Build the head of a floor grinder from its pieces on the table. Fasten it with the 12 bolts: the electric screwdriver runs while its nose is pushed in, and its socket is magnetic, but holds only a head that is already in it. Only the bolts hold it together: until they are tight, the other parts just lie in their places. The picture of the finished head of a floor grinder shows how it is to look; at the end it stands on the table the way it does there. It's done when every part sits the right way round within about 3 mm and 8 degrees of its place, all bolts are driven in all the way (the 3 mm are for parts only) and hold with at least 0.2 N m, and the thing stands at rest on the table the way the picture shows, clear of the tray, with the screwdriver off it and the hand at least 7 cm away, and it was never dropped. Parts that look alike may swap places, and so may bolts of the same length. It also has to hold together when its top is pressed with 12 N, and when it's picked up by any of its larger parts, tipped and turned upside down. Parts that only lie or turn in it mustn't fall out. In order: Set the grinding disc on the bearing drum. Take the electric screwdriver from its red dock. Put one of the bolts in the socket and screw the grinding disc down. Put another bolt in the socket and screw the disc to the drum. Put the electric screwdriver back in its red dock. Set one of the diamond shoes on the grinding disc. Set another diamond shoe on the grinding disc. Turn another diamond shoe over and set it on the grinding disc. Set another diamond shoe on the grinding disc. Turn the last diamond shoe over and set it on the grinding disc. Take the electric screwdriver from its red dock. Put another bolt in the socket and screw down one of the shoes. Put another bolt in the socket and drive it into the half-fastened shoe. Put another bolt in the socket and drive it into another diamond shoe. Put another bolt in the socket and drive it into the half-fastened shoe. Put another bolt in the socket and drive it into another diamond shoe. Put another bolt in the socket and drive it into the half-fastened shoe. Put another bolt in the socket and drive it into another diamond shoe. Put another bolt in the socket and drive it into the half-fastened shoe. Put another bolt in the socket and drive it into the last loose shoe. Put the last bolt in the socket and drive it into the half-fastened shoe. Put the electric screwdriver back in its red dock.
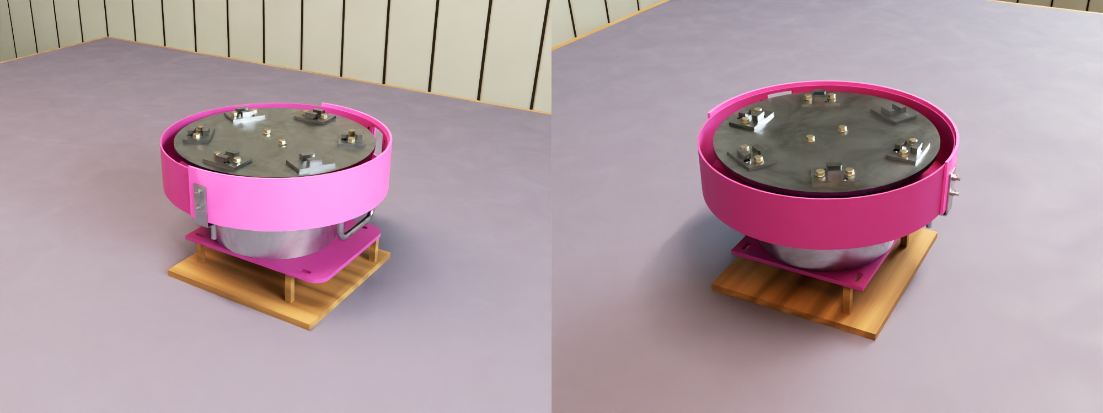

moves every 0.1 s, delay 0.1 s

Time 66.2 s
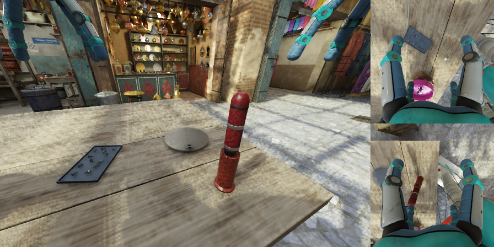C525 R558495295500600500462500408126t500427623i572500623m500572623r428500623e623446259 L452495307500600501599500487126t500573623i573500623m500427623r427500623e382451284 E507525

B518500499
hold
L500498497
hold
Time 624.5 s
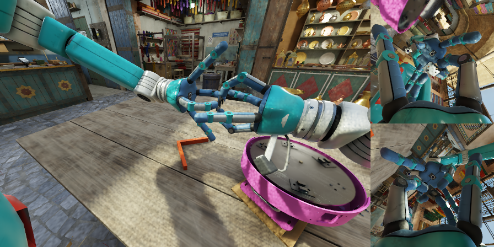C530 R519522311419501558499400500024t500481611i585500618m500518610r419500619e585537213 L520521310582501443557500582029t500521611i592500612m500479611r404500609e415483334 E535530

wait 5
Rt500503498
Rt500503499m500495498
hold
hold
hold
Rm500495498
hold
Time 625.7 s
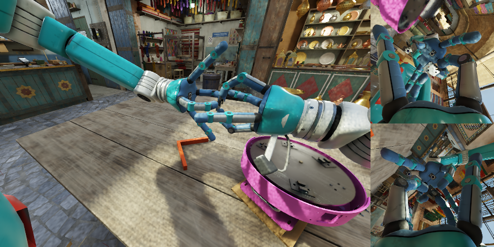C530 R519522311419501558499400500023t500481611i585500618m500517611r419500619e585537213 L520521310582501443557500582029t500521611i592500612m500479611r404500609e415483334 E535530

hold
hold
hold
hold
hold
Rm500495497
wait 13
E498501
E485503
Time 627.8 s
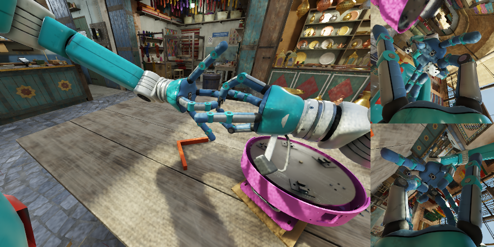C530 R519522311419501558499400500023t500481611i585500618m500517611r419500619e585537213 L520521310582501443557500582029t500521611i592500612m500479611r404500609e415483334 E535530

E459507
E425511
E395516
E374519
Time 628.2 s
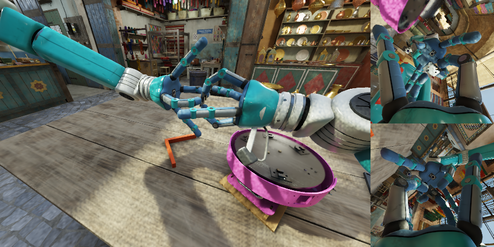C531 R507521313411501546499400500023t500481611i585500618m500517611r419500619e587536225 L508521312590501455545500590029t500521611i592500612m500479611r404500609e400483320 E526531

E367521
E374520
E395517
E428511
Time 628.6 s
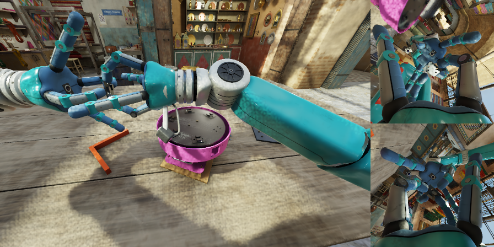C536 R461519303400501492499400499023t500481611i585500618m500517611r419500619e575534271 L463519303600501509491500600029t500521611i592500612m500479611r404500609e367481254 E494536

hold
hold
hold
hold
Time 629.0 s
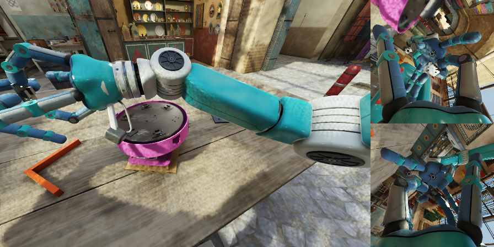C539 R444519292405501468499400499023t500481611i585500618m500517611r419500619e562534288 L446518292594501533467500594029t500521611i592500612m500479611r404500609e365480220 E480538

hold
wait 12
R502499500 L499498499
R504499500 L497497499
R507499502501500499500 L495497498
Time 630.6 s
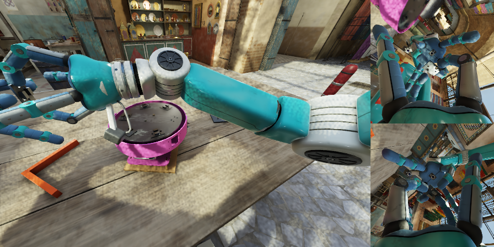C539 R444519291406501467499400499023t500481611i585500618m500517611r419500619e562534288 L445518291594501534466500594029t500521611i592500612m500479611r404500609e365480219 E480538

R510500504503500498500 L493497496
R513500505507500496500 L492498495
R514501505511500493500 L491497495500500502500
R514503506515499490500 L492496495498500505500
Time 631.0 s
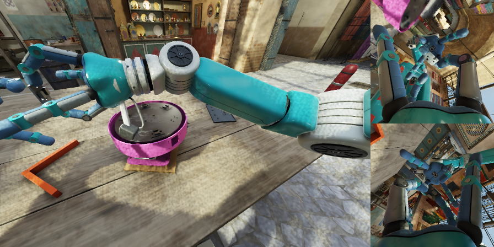C539 R449520293406508468494401491023t500481611i585500618m500517611r419500619e567532291 L442518290594501534466500594029t500521611i592500612m500479611r404500609e364479218 E480538

R515505506517498488500 L493495495497500508500
R515505505518497487500 L494494495496500513500
R515505505518497487500 L495492495494500516500
R515504505517496487500 L495492495493500517500e501463499
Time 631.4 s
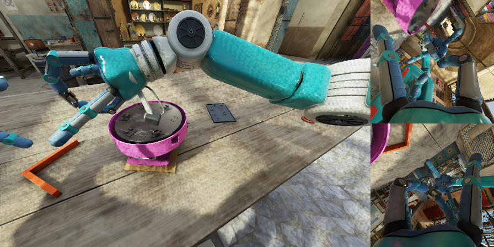C539 R456523296411534470477409466023t500481611i585500618m500517611r419500619e573524300 L438516288593518534466500594029t500521611i592500612m500479611r404500609e363471215 E480538

R516504505517495486500 L495493495494500518500
R515503505517494487500 L496493495494500518500
R515504505516493487500 L496493496493500518500
R515504506515493486500 L496492496493501518500
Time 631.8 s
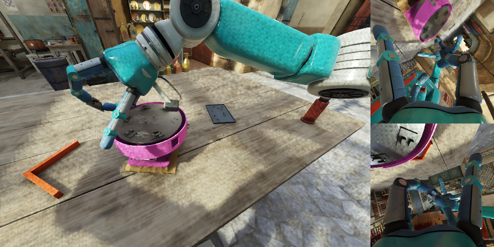C539 R463527299422558476464427442023t500481611i585500618m500517611r419500619e575514308 L436516286584545531466500594029t500521611i592500612m500479611r404500609e364456214 E480538

R514505505515492486500 L496493495493501518500
R514505505515491486500 L496493495493500518500
R515504506514491485500 L496492496494500518500
R515504506513490485500t500504498 L497492496494500517500
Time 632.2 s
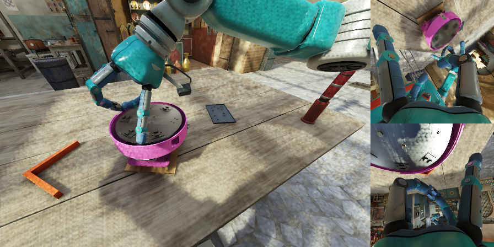C539 R469531302439578482459451423023t500481611i585500618m500517611r419500619e573504314 L434514285568569525466500594029t500521611i592500612m500479611r404500609e368440217 E480538

R514505505513490485500 L496493496493500517500e520468509
R514506505512489485500 L496494495493500518500e519474509
R514505505511489485500 L497494495493500518500e518477509
R515505506510489484500m500494497 L497493496494500518500e518479511
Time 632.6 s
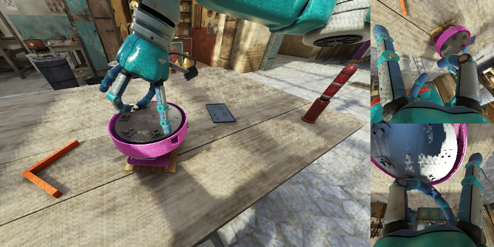C539 R477534305464593492466478409023t500481611i585500618m500517611r419500619e568492319 L431511282545588516466500594029t500521611i592500612m500479611r404500609e378423221 E480538

R515506506510488484500 L496493495493500518500e516483511
R514505505509488484500 L496493495493500518500e515487511
R514505503508488483500 L497494495494500518500e515490513
R513505503507488484500 L498494496494500517500e514492513
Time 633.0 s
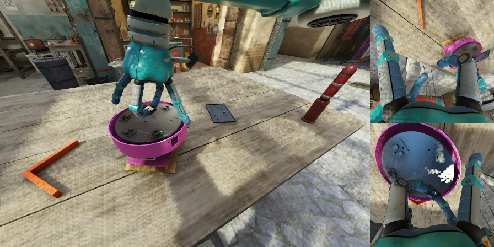C539 R483537308486599499478496403023t500481611i585500618m500517611r419500619e563487320 L429510281522597508466500594029t500521611i592500612m500479611r404500609e383418225 E480538

R512505504506489485500 L499494496494500515500e513494514
R509504503504492488500 L499495497496500512500e510496511
R506501502503495492500 L499496498498500508500
L500497498498500504500e502500504
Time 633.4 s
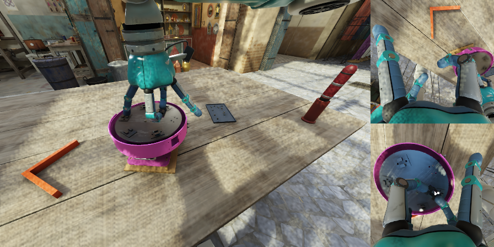C539 R488539310506600506493507400023t500481611i585500618m500517611r419500619e557483320 L427508279501600501466499594029t500521611i592500612m500479611r404500609e389415230 E480538

R501498500
R500498500500500500500
hold
hold
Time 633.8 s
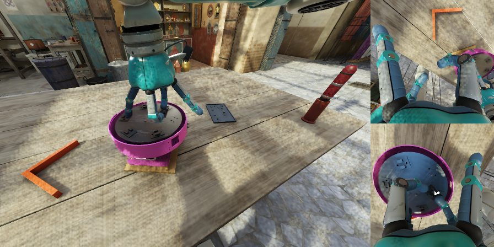C539 R489540310508599507494507400023t500481611i585500618m500517611r419500619e556482320 L427508279499600500466500594029t500521611i592500612m500479611r404500609e390415231 E480538

hold
hold
hold
hold
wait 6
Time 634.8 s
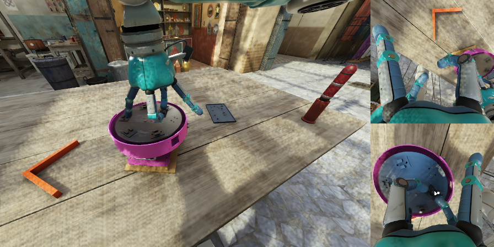C539 R489540310508599507494507400023t500481611i585500618m500517611r419500619e556482320 L427508279499600500466500594029t500521611i592500612m500479611r404500609e389415231 E480538

hold
hold
hold
hold
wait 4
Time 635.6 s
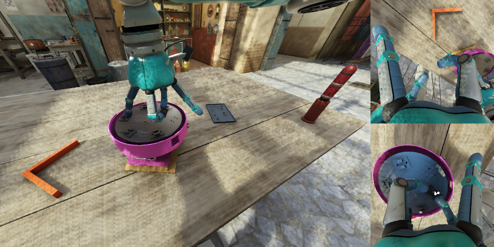C539 R489540310508599507494507400023t500481611i585500618m500517611r419500619e556482320 L427508279499600500466500594029t500521611i592500612m500479611r404500609e390415231 E480538

hold
hold
Rm500494496
hold
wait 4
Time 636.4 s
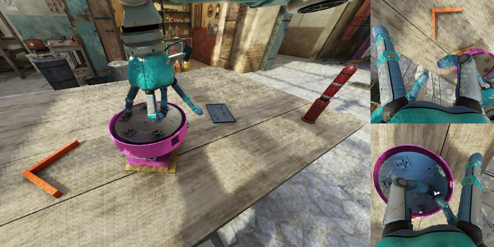C539 R489540310508599507494507400023t500481611i585500618m500517611r419500619e556482320 L427508279499600500466500594029t500521611i592500612m500479611r404500609e390415231 E480538

hold
hold
hold
hold
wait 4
